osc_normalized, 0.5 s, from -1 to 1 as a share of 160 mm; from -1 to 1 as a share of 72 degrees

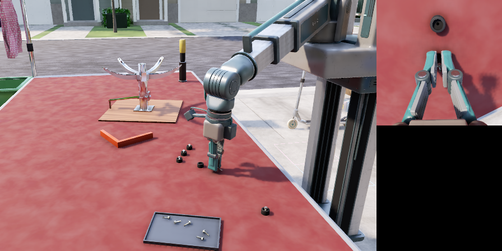R 548 376 23, 4 -4 -100, -72 -69 0, 6. Base. Camera 783 1169 456, -19 -91 -36, -98 20 0

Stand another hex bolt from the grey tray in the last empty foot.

[0.026, -0.062, 0.110, -0.303, -0.310, 0.073, 1.00, 0.000, 0.000, 0.000]
